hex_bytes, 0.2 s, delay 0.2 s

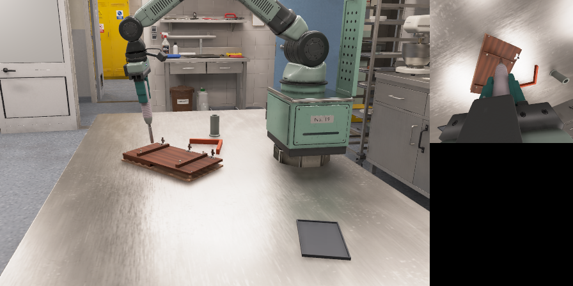R -233 220 1250, 11 99 13, 7 -14 99, 32. Camera 443, 0 29 96, 100 0 0

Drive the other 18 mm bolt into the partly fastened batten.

85C7917F288984F7F6FFF
